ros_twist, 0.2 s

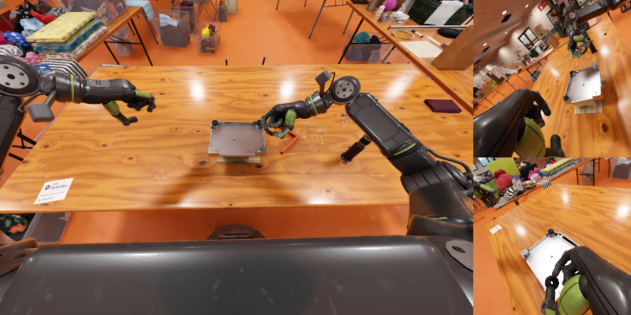R 416 -113 209, -56 54 -63, 79 58 -20, 10, tips 17 30 106, 18 65 108, 6 45 63, -10 43 56, -22 42 51. L 439 258 272, 13 -23 -96, -48 83 -27, 21, tips 17 -22 107, 17 -72 108, 7 -44 74, -10 -41 66, -21 -39 59. Base. Head -1 58. Camera 91 -1 601, 52 -1 -85, -2 -100 0

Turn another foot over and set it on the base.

right_twist: {linear: {x: 0.005, y: 0.001, z: -0.011}, angular: {x: -0.28, y: -0.52, z: 0.30}}
right_gripper: {position: 0.000}
right_thumb: {thumb_x: 0.000, thumb_y: 0.000, thumb_z: 0.000}
right_index: {index_x: 0.000, index_y: 0.000, index_z: 0.000}
right_middle: {middle_x: 0.000, middle_y: 0.000, middle_z: 0.000}
right_ring: {ring_x: 0.000, ring_y: 0.000, ring_z: 0.000}
right_little: {little_x: 0.000, little_y: 0.000, little_z: 0.000}
left_twist: {linear: {x: 0.000, y: 0.000, z: 0.000}, angular: {x: 0.00, y: 0.00, z: 0.00}}
left_gripper: {position: 0.022}
left_thumb: {thumb_x: 0.000, thumb_y: 0.000, thumb_z: 0.000}
left_index: {index_x: 0.000, index_y: 0.000, index_z: 0.000}
left_middle: {middle_x: 0.000, middle_y: 0.000, middle_z: 0.000}
left_ring: {ring_x: 0.000, ring_y: 0.000, ring_z: 0.000}
left_little: {little_x: 0.000, little_y: 0.000, little_z: 0.000}
cmd_vel: {linear: {x: 0.000, y: 0.000}, angular: {z: 0.00}}
head: {pan: 0.00, tilt: 0.00}
